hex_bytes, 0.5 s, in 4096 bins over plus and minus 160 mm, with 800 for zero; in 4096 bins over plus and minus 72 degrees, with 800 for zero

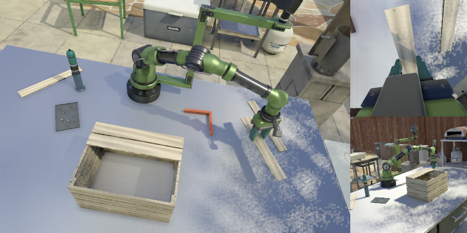R 439 743 535, 6 100 -4, 97 -5 24, 41. Camera 840, 9 77 63, 99 -12 0

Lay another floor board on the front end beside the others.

7CB4F83896CB6CBAF5AA6
